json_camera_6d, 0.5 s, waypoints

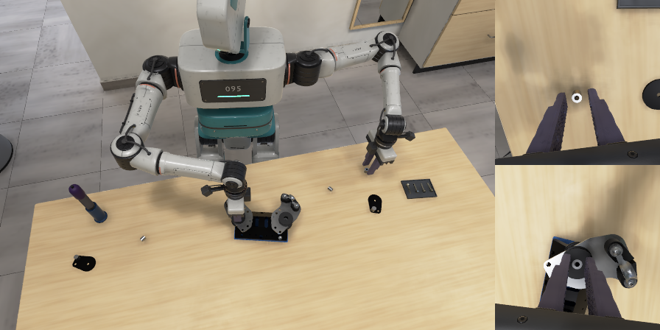R -34 167 1103, 1 55 84, -3 -84 55, 22. L 474 10 1276, 0 54 84, 21 82 -53, 32. Base. Camera 1114, -1 -54 -84
{"right": {"position": [-0.034, 0.167, 1.103], "rotation": [-0.999, 0.034, -0.011, -0.034, -0.837, 0.547], "gripper": 0.022}, "left": {"position": [0.474, 0.010, 1.276], "rotation": [0.977, -0.180, 0.112, 0.212, 0.823, -0.527], "gripper": 0.032}, "base": [0.000, 0.000, 0.000]}

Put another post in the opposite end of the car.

{"right": {"position": [-0.034, 0.169, 1.105], "rotation": [-0.999, 0.035, -0.009, -0.034, -0.836, 0.547], "gripper": 0.022}, "left": {"position": [0.474, 0.015, 1.284], "rotation": [0.977, -0.180, 0.112, 0.212, 0.823, -0.526], "gripper": 0.000}, "base": [0.000, 0.000, 0.000]}
